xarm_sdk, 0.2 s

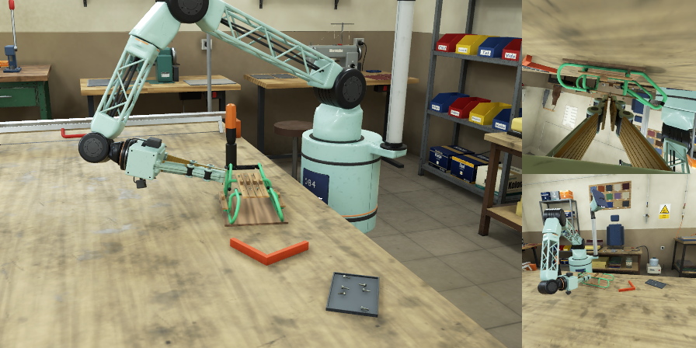R 636 88 97, -71 67 -21, -68 -73 -3, 6. Base. Camera 1497 1235 547, -64 -71 -30, -75 66 1
arm.set_servo_cartesian([636.5, 88.0, 96.9, -171.9, 78.0, -35.3])
arm.set_gripper_position(28)
base.move(0.0, 0.0, 0.0)

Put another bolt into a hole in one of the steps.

arm.set_servo_cartesian([622.8, 62.8, 84.9, -173.2, 80.9, -34.5])
arm.set_gripper_position(0)
